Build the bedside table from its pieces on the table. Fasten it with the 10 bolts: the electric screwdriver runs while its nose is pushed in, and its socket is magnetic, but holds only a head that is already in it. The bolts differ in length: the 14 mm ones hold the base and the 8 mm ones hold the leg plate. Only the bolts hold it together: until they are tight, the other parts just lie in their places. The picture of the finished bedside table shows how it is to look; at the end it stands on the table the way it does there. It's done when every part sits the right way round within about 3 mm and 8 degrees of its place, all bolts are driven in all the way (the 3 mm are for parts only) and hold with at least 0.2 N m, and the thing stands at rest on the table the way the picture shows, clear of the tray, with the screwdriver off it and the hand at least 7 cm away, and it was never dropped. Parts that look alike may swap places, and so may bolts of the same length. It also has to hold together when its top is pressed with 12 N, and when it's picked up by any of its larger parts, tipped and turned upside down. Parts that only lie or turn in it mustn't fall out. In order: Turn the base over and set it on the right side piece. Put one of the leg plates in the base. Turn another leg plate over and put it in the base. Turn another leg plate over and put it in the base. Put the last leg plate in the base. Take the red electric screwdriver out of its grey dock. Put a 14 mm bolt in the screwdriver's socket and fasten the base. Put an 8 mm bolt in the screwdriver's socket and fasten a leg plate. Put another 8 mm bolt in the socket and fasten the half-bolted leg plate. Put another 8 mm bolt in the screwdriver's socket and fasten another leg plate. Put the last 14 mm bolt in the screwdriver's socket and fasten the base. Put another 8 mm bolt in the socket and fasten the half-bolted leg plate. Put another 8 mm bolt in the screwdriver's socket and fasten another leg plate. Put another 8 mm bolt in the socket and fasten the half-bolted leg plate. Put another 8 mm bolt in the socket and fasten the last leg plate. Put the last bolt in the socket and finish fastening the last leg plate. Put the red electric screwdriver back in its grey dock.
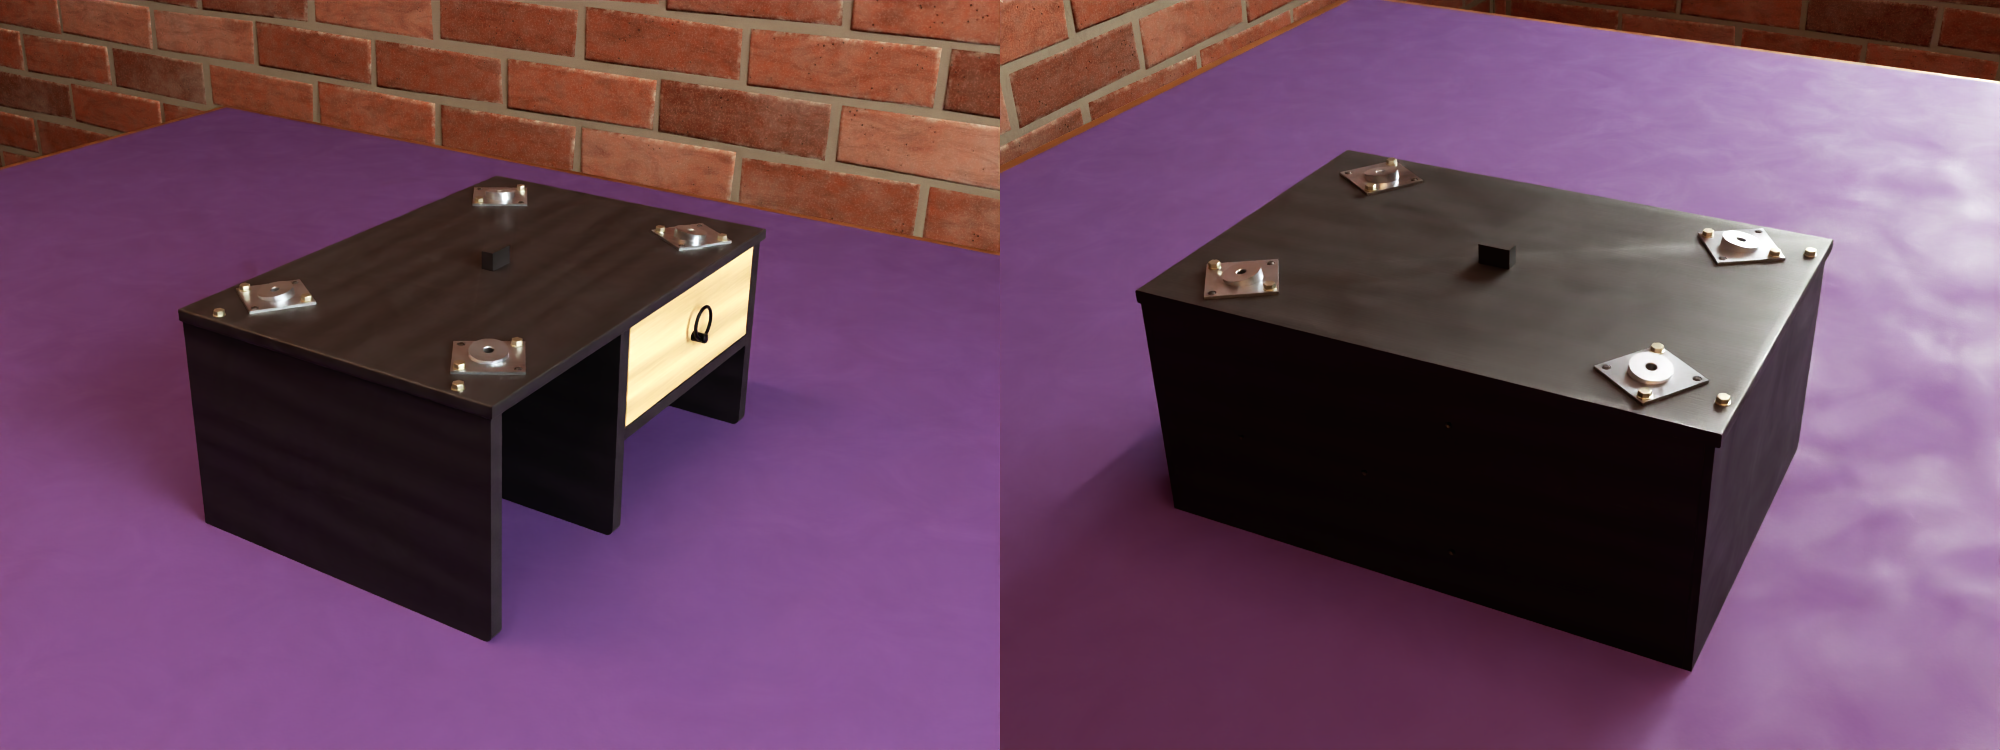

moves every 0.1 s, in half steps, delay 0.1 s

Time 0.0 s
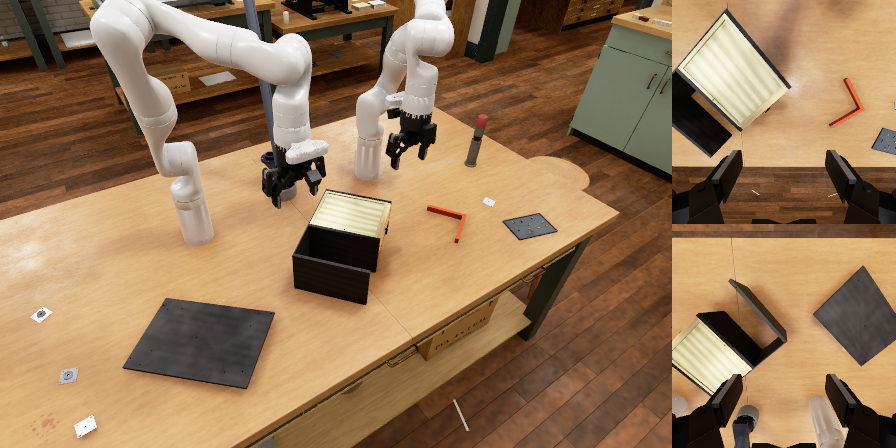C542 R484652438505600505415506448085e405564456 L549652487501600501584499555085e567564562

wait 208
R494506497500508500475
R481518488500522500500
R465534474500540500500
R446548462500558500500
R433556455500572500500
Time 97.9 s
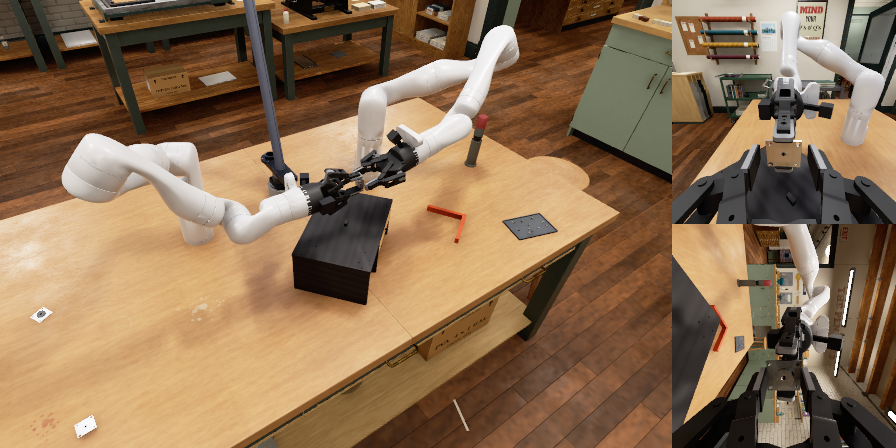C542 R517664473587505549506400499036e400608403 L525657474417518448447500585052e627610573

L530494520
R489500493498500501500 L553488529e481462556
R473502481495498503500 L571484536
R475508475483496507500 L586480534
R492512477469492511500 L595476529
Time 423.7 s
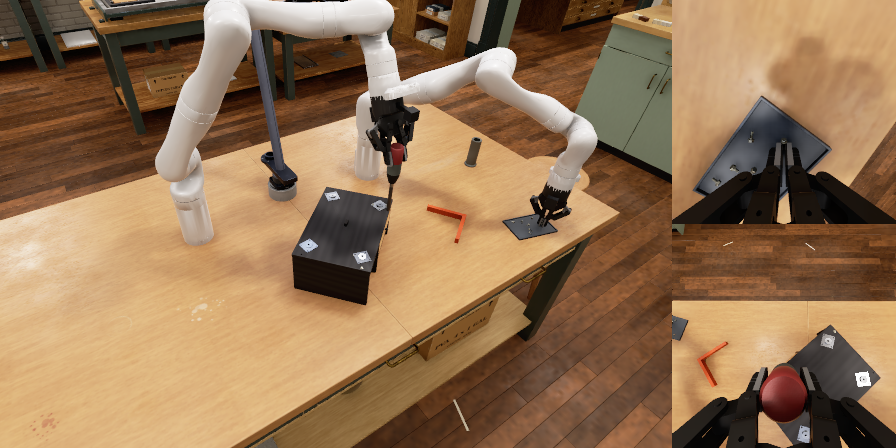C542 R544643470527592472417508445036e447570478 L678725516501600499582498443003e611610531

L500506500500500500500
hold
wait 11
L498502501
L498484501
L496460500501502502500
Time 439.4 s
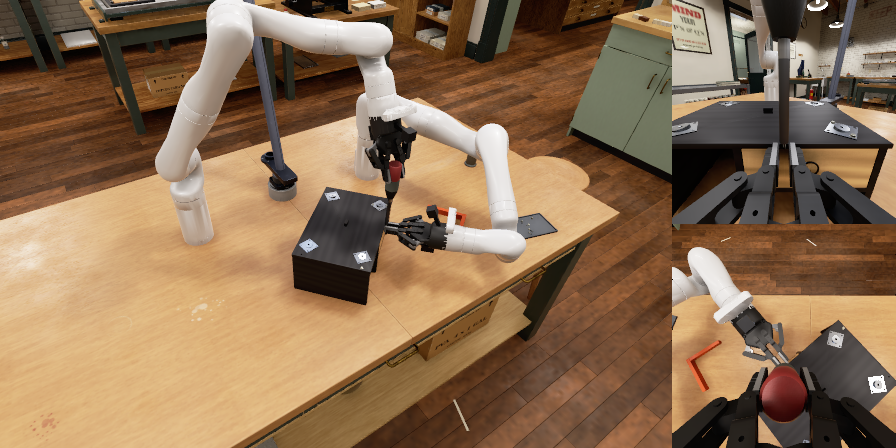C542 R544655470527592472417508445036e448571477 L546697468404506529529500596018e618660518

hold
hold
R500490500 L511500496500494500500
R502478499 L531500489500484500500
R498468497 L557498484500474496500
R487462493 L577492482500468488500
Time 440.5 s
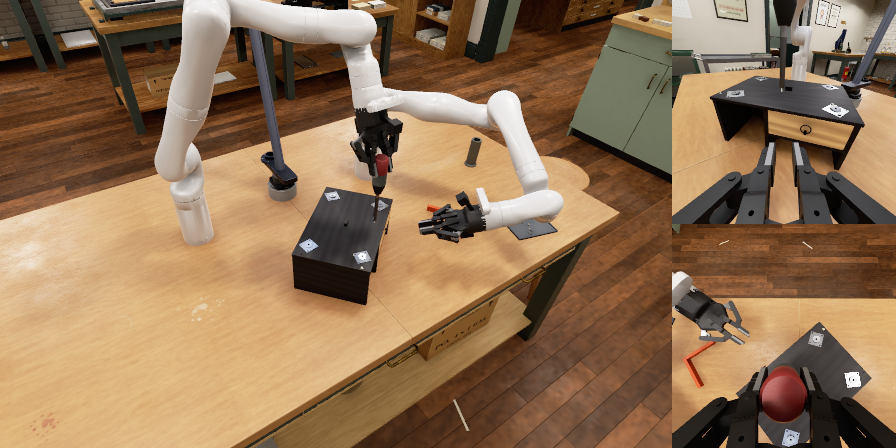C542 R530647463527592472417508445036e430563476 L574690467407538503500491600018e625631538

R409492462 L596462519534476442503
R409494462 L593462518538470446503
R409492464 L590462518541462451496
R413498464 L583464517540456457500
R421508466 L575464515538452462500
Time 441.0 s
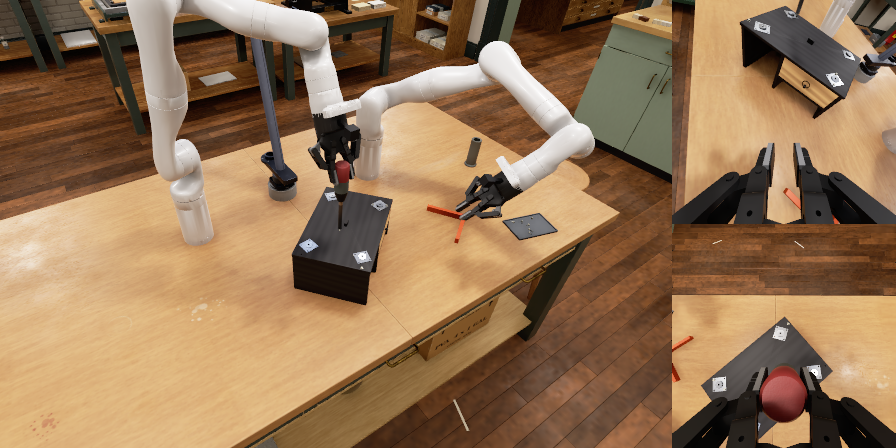C542 R504646451528592472417508445036e406557485 L600679471438578501457465583016e612603542

R440520474 L570470513534448467500
R466526485 L562478513530446472500
R487524493 L557484511527446475500
R497512499 L550492511527444478500
L550498515525444479500
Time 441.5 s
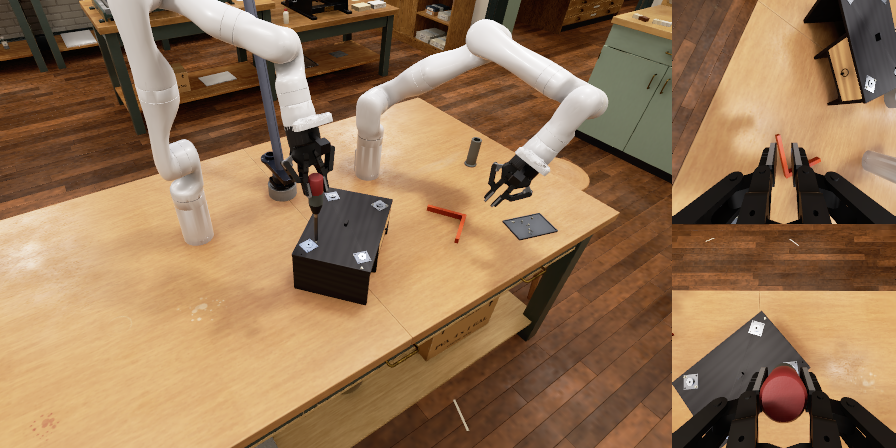C542 R495652447527592472416508446036e400557489 L617674474459591500416462539016e603593542

R501498502 L545504518521444481500
L543512519520444482500
L540518521518442483500
L535524521517440486500
L535526521515440487500
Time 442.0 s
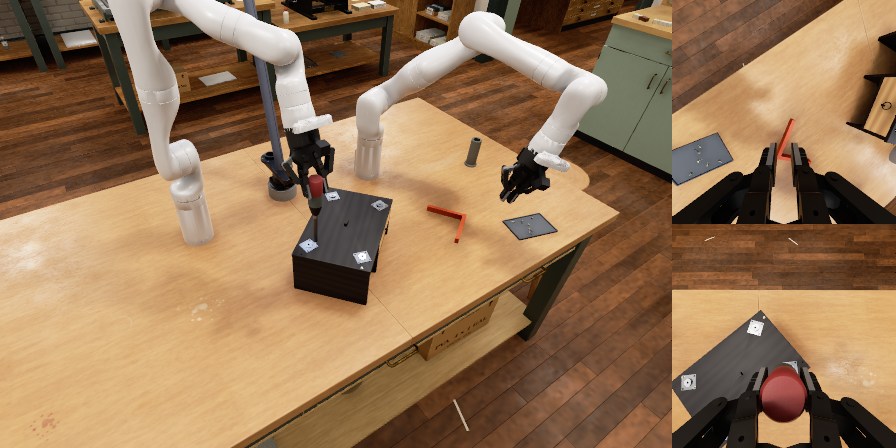C542 R495652448527592472417508445036e401557489 L630678480473596499405473482016e598588542

L536528519514440488500
L534526520514440488500
L530524520512440489500
L529522518510440490500
L531524519508438491500
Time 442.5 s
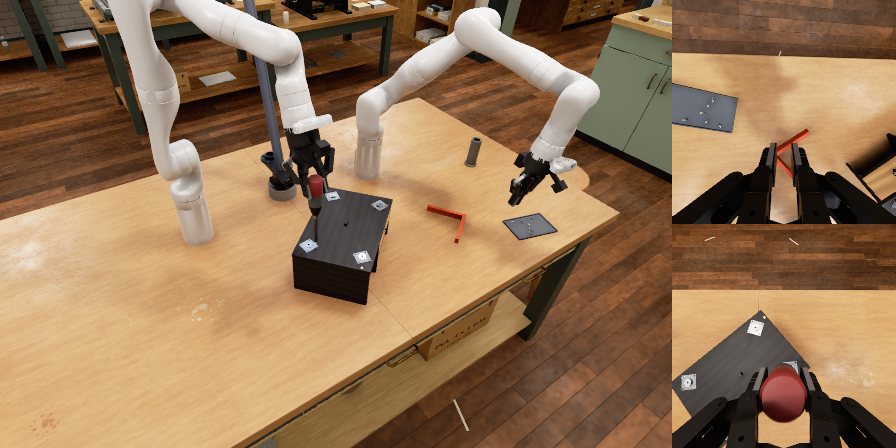C542 R495652448527592472417508445036e401557489 L640685487483599499428487431016e595586541

L531524519508436491500
L531522519507436492500
L529522518507436492500e498500497
L529522518508436493500
L526524517506436494500
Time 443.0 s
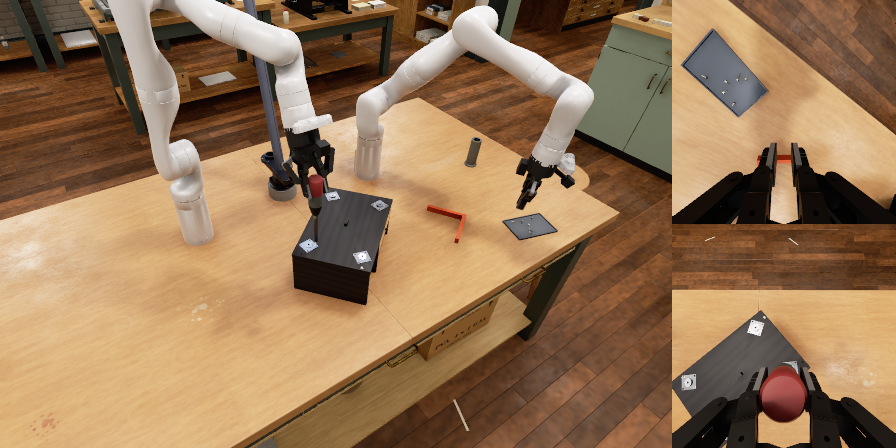C542 R495652448527592472417508445036e400557489 L648691494491600498480496402016e594586539

L528524516503436494500
L529520518503436494500
L527520519504436495500
L525522516502436496500
L525520516502434496500
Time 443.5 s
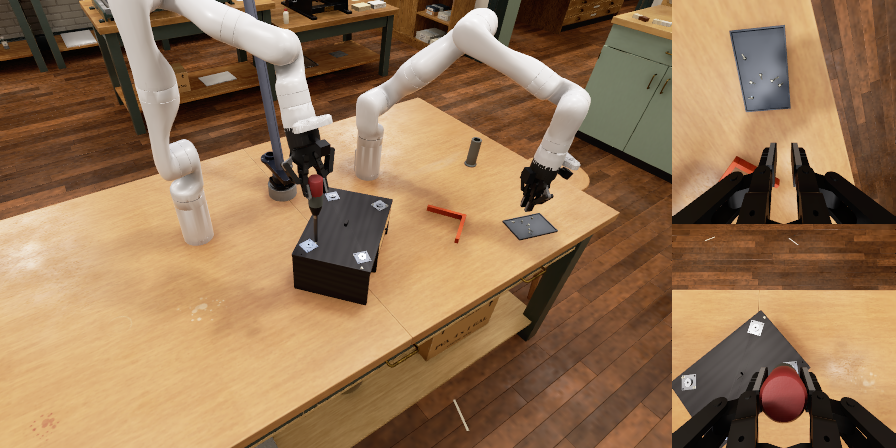C542 R495652448527592472417508445036e400557489 L654697501496600498539499408016e593588536

L526518517502434496500
L525520516502434496500
L523522517501434497500
L522518515501436497500
L523516517502436499500
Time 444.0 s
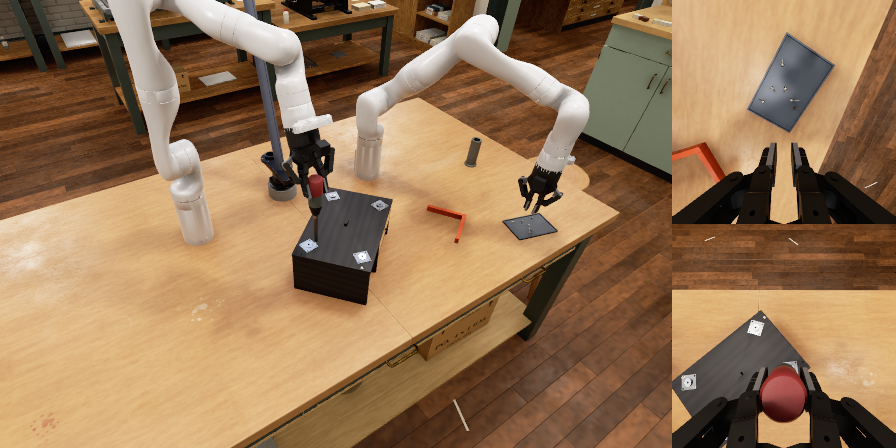C542 R495652448527592472417508445036e400557489 L659702507500600499585499448016e594591531

L522518511500438500500
L521522513500438500500
L521524513501438497500
L520538514502440499500
L518550511500446500500
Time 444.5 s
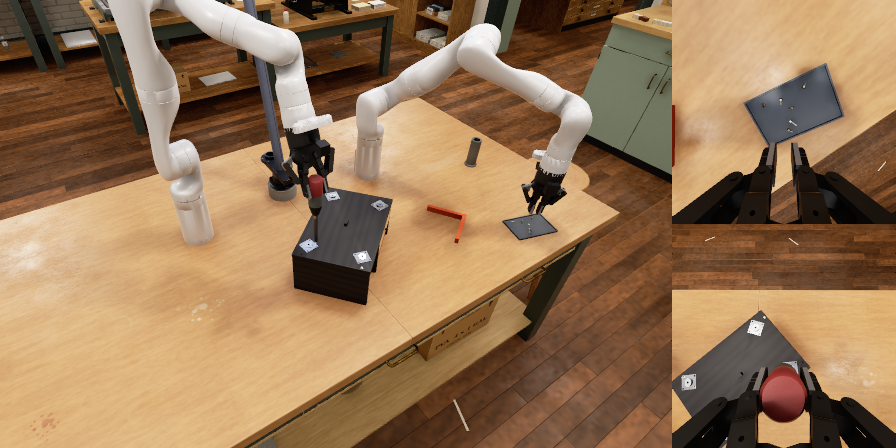C542 R495652448527592472417508445036e400557489 L662709510501600500600499503016e596597527

L514554508500466500500
L506546503499486498500
L501526502
hold
L500500500500500500500
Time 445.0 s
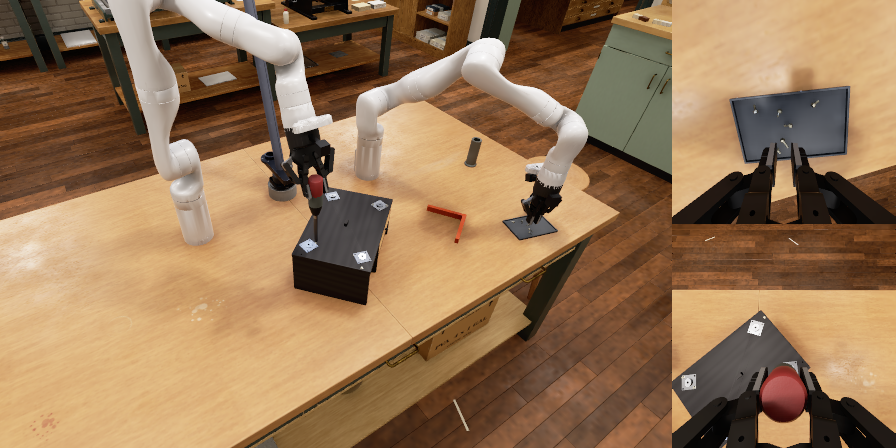C542 R495652448527592472417508445036e400557489 L663718511502600500598498520016e599602524

hold
hold
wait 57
L500504500
R500500500 L500508500500498500500
R500502500 L498512501
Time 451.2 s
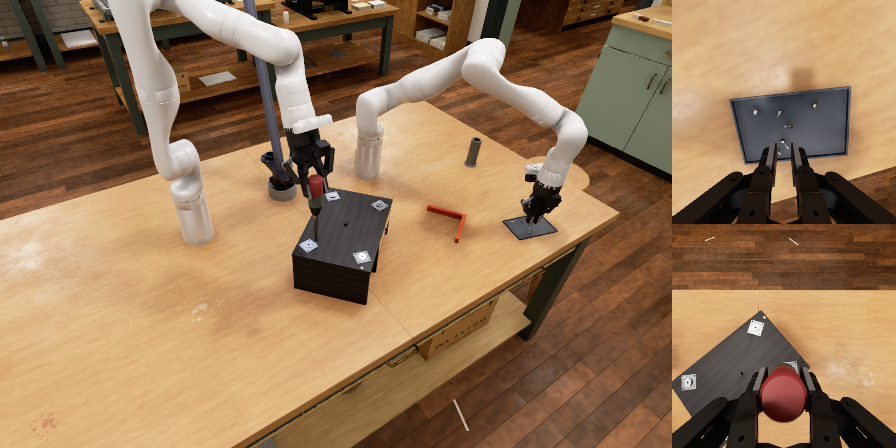C542 R495652448527592472417508445036e400557489 L663719511502600500598498520016e599603524

R500502500 L500512500500498500500
R500502500 L499512498500498500500
L499512498500498500500
R500502500 L500510500500498500500
L500512500500498500500
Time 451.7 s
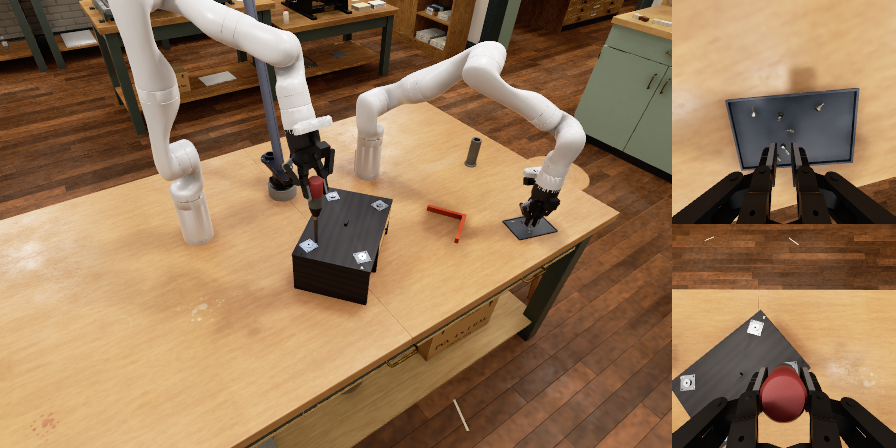C542 R495653447527592472417508445036e401557488 L663722510501600500598499522016e600605523

R500502500 L501512502
R500502500 L498512501
R500504500 L500510500
L500508500
R500504500 L500506500
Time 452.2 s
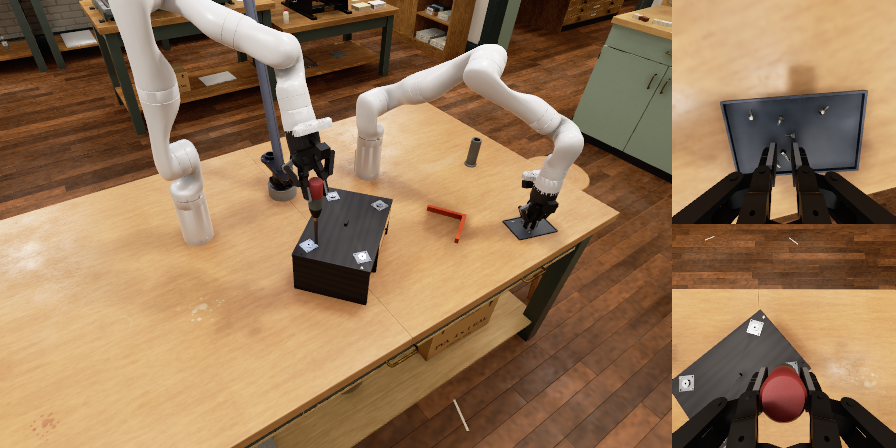C542 R495654447527592472417508445036e401557488 L663725511501600500597499522016e601606523

R500504500 L500500500500500500484
R500506500 L500500500
R500506500
R500506500
R500508500
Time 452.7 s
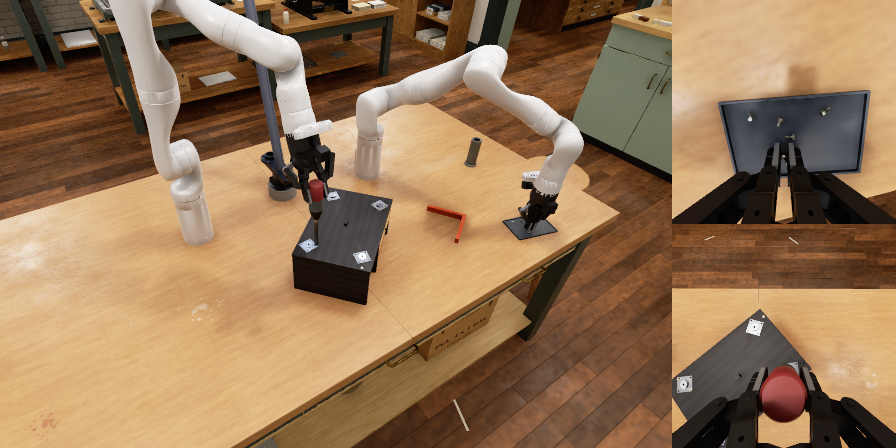C542 R495655447527592472417508445036e402557488 L663725511501600500597499522006e601606523

L500496500
L500492500
L500486500
L498486501
L496490500
